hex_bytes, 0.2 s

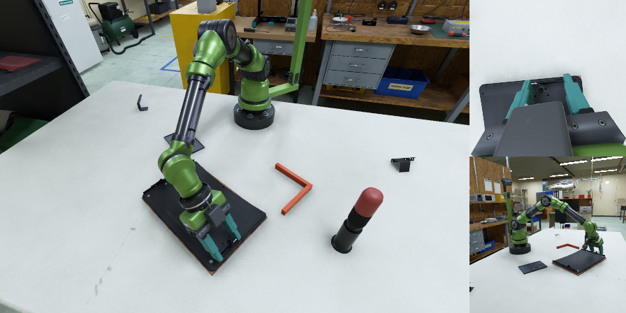R -34 503 238, 41 85 -33, -64 0 -77, 53. Camera 542, -2 69 73, 100 2 0

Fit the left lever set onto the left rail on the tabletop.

8057FF80B7DD7F27EB7F6
